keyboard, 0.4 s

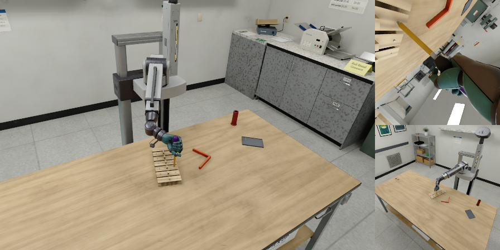R 11 880 1055, 35 10 -93, 91 21 36, 0, tips 36 64 103, 19 32 73, 5 29 74, -8 26 68, -20 28 66. Base. Camera 1815, 4 55 84, 100 -6 0

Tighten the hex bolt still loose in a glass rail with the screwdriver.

> f2 s1
